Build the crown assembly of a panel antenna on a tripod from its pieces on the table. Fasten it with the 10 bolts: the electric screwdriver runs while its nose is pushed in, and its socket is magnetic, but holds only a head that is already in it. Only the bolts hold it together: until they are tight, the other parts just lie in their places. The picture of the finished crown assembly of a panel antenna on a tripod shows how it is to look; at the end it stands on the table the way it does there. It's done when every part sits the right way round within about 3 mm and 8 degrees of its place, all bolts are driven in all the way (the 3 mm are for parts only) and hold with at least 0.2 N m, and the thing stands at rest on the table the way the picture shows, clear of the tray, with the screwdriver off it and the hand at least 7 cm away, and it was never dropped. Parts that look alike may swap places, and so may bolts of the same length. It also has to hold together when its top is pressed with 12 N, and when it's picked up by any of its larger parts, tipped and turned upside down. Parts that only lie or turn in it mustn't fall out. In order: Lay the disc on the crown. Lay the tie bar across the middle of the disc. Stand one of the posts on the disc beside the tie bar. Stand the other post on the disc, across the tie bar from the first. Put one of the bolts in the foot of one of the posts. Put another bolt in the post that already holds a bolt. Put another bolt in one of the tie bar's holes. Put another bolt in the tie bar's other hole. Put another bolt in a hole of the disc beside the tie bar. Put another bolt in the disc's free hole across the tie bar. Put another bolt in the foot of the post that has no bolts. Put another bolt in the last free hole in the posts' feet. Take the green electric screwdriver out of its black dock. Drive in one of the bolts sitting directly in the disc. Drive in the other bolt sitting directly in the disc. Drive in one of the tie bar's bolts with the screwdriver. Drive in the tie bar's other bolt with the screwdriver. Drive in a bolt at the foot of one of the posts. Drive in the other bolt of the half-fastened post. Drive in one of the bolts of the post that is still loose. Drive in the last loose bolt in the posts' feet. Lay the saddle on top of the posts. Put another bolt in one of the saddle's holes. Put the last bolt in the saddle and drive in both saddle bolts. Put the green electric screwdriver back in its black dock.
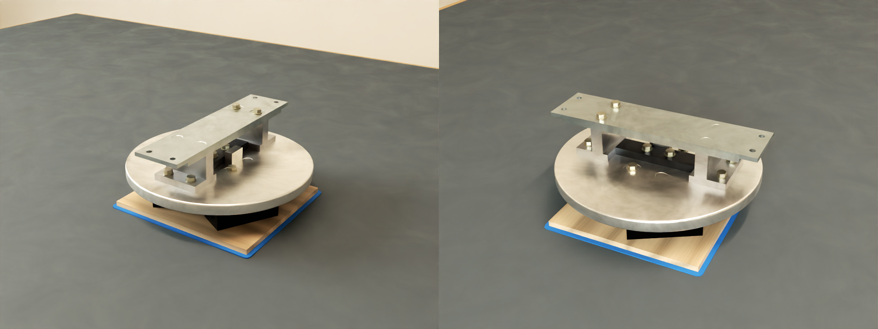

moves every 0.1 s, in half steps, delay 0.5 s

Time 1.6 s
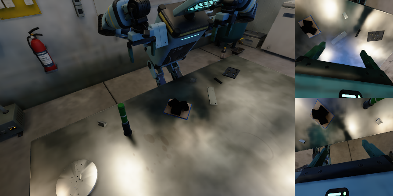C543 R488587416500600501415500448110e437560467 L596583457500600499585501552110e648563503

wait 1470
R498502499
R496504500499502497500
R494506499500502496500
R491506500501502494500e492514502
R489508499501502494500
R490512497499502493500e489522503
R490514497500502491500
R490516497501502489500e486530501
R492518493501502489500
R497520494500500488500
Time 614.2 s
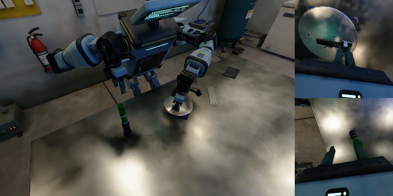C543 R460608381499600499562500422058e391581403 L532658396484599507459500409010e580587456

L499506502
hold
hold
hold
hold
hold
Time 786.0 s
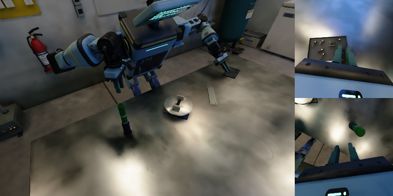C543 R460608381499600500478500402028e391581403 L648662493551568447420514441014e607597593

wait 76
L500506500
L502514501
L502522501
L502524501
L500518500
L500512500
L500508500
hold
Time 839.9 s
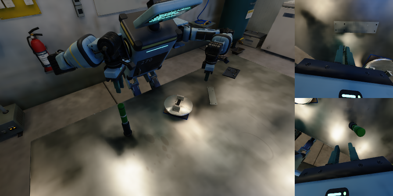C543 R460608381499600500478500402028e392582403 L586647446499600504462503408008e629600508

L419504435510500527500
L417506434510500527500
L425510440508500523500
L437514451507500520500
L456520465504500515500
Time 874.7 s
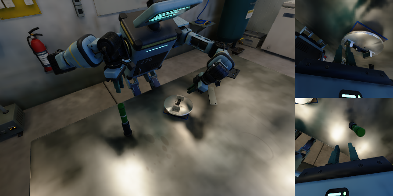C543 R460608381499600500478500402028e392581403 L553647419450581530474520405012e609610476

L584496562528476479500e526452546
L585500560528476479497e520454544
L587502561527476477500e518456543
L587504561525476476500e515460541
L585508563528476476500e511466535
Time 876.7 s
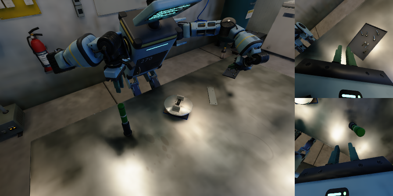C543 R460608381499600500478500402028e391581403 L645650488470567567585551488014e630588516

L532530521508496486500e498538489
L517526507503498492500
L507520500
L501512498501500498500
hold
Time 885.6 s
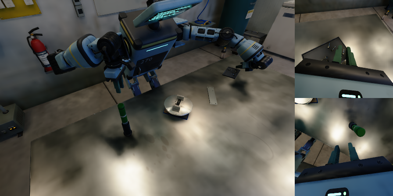C543 R460608381499600500478500402028e392581403 L673663509478560577598514517014e630602511

hold
L500500500500500500486
hold
hold
hold
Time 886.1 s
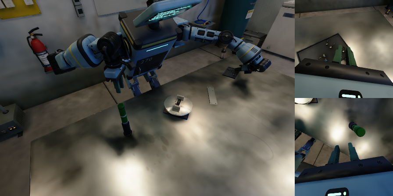C543 R460608381499600500478500402028e392581403 L674668508478560577598514517014e629606508

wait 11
L500494500
L500488500
L497478498499502502500
L490468493496504505500
L476462482495506511500
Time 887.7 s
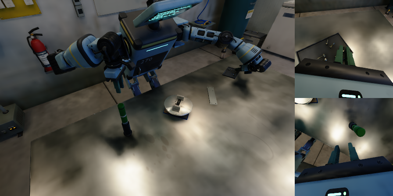C543 R460608381499600500478500402028e392581403 L674668508478560577598514517008e628606508

L461462469493510517500
L446466455488516523500
L432472447484522528500
L425478443484524533500e499468504
L421480442484524533500
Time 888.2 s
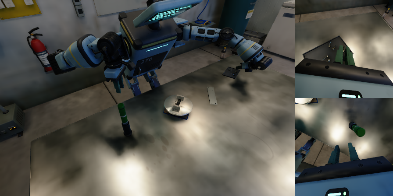C543 R460608381499600500478500402028e392581403 L672663507478561576598517514008e630601511

L421480439484526533500
L421480439481526533500
L422484440481526533500e495484484
L421484439481526533500
L419486435482528531500
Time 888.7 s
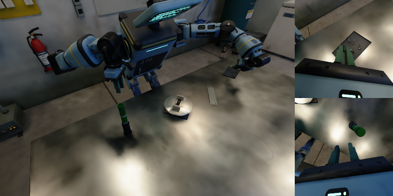C543 R460608381499600500478500402028e392582403 L655655494477565572591540492008e631592515

L417488437481528529500
L416488436480528530500
L419488438480530530500
L421490439481530529500
L422492438480530527500e482496457
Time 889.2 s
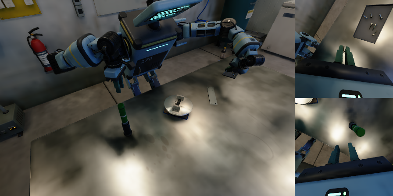C543 R460608381499600500478500402028e391581403 L633650477475570567570561462008e629587512

L421494439480530527500
L421494439480530527500e474484451
Re500504500 L421494439481530526500
L421490435479530525500e469496448
L419494438479532525500
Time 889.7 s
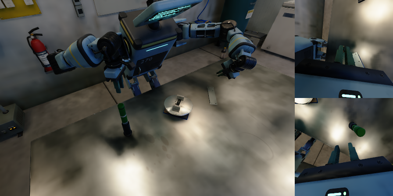C543 R460608381499600500478500402028e391581403 L611647460473575561537566435008e626587502

L419492438478532523500
L419502441481534523500
L423502439481534523500
L421504439479532522500
L418502440479532522500
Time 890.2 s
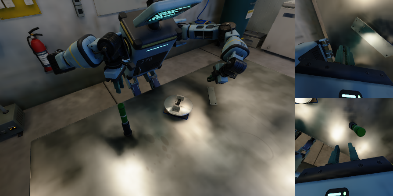C543 R460608381499600500478500402028e391581403 L589645443472579555499557418008e619586488

L418504440477534521500
L419506438477534521500
L421506439479534519500
L424506442479534519500
L429512448481532516500
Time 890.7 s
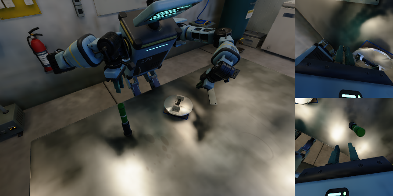C543 R460608381499600500478500402028e391581403 L567645426471582549461536415008e607589474

L442518455483526513500
L458524466488518509500
L475526479492512507500
L487522491495506504500
L497518498
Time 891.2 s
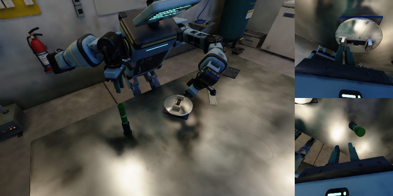C543 R460608381499600500478500402028e391581403 L545646409470586542431510429008e590593460

L501510498
hold
hold
hold
L502500501
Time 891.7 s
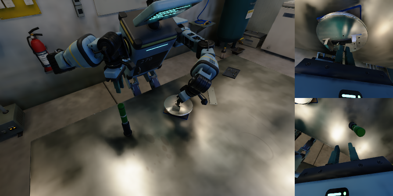C543 R460608381499600500478500402028e391581403 L536652403470587539421500438008e578598455

hold
hold
hold
hold
hold
hold
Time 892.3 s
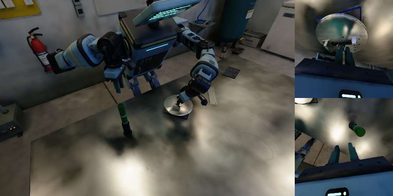C543 R460608381499600500478500402028e391581403 L537653403470587539421500438008e578598455

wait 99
L501504498502500501500
L503506500
L503508500502500501500
L501508498
L500508500
L499508502
L499508502
hold
L502502501
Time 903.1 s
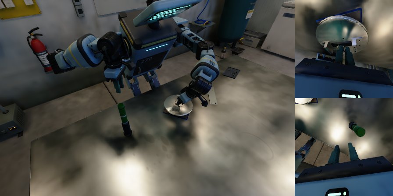C543 R460608381499600500478500402028e391581403 L537655402469586539422500438008e577599455

L500504503
hold
L499504502
L497504500
L496504499
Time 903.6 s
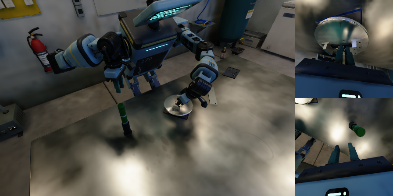C543 R460608381499600500478500402028e391581403 L537656403469586539422500438008e577600455

L497504498
L501500496
L502498497
L503500500
L502502501
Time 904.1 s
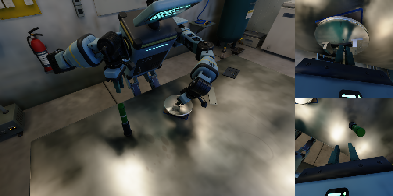C543 R460608381499600500478500402028e391581403 L537656403469586540421500438008e577600455

L499502502
hold
hold
hold
hold
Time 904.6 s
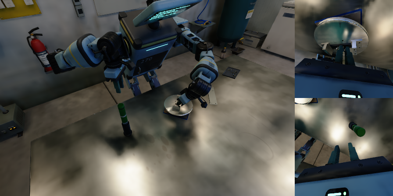C543 R460608381499600500478500402028e391581403 L537657403469586540422500438008e577601455

hold
hold
L500502500
L500504500500500500514
L500504500500500500505
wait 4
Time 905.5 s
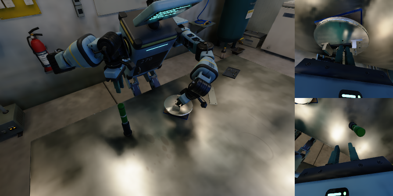C543 R460608381499600500478500402028e391581403 L537657403469586539422500438008e577601455

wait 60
L500496500
L500490500
L506482505499502502500
L516476512496504502500
L532476521492508504500
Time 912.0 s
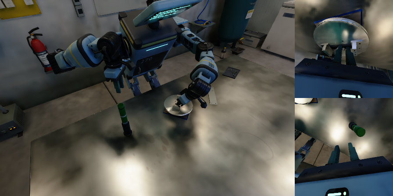C543 R460608381499600500478500402028e391581403 L537657403469586539422500438013e577601455

L547476534488512506500
L562478548484516505500
L573484559480520507500
L580488564478522509500
L581488562478522509500
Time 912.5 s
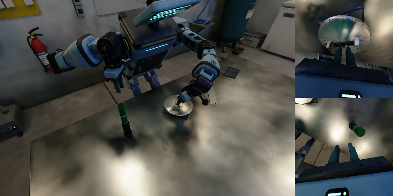C543 R460608381499600500478500402028e391581403 L538654404469587539421499439013e580599456

L581488559480522507500
L579490558481522506500
L581494559479524505500
L579496561479524505500e555498595
L581498562479524505495
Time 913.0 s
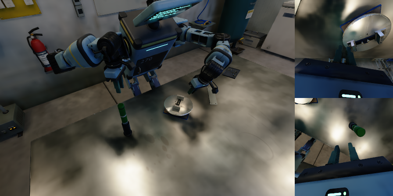C543 R460608381499600500478500402028e391581403 L558649419469591527412483456013e606595472

L579500561479522505500
L579502561479522502500
L581504562479524502500
L579504561479524502500e515502601
L581504559480524500500
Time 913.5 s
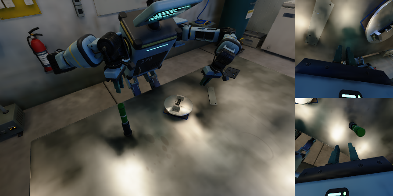C543 R460608381499600500478500402028e391581403 L580647435469594515406472481013e624595497

L579504558478524499500
L578510560478524499500
L577510561480522497500
L578510562480522497500
L577512561478524496500
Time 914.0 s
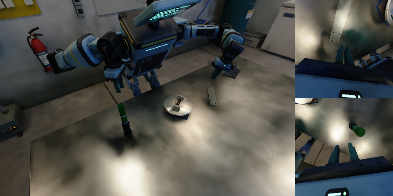C543 R460608381499600500478500402028e391581403 L602647452469595502405469509006e632597525

L578514560479524495500
L578518560479522495500
L576520558479522495500
L577520561480522493500
L576518558479522492500
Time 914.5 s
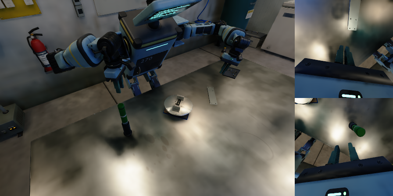C543 R460608381499600500478500402028e391580403 L623649469469595489410475535006e631598550

L573522553480520493500
L564528547483518493500
L548532536488514493500
L531530525494508495500
L518526513497504498500
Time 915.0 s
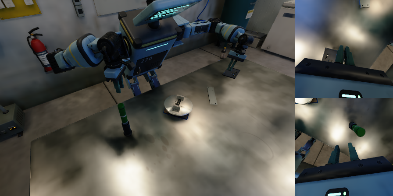C543 R460608381499600500478500402028e391580403 L644654486471593477419489557006e626598566

L506520505
L500512500
hold
hold
hold
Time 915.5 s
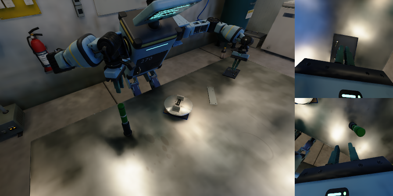C543 R460608381499600500478500402028e391580403 L658662496472591469426500568006e624598570

hold
hold
hold
hold
hold
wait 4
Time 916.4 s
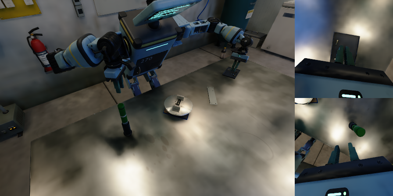C543 R460608381499600500478500402028e391580403 L658664496472591469427501568006e624598570

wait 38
L500502500
L500510500
L498518499
L500524497
L500526497
L498520499
L500512500
L500512500
L500512500502502501494
hold
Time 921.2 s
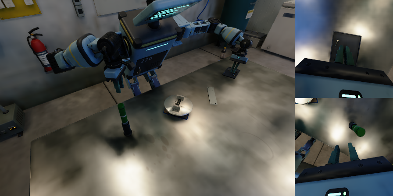C543 R460608381499600500478500402028e391580403 L658668495472591469427501568006e625599569

L497510500502500501500
hold
hold
hold
hold
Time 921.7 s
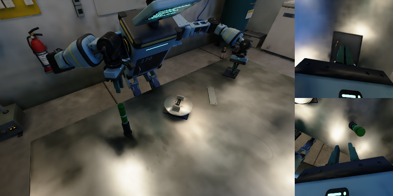C543 R460608381499600500478500402028e391580403 L658669495472591469427501569003e625599568

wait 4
L497506500
L497502500
L496496502
L492490504
L490486507
L487490508
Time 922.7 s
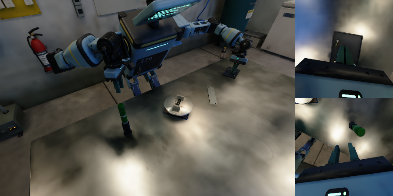C543 R460608381499600500478500402028e391580403 L658669495473591469427501568002e625599568

L488498509
L490506507
L494510505
L496512502
L497512500
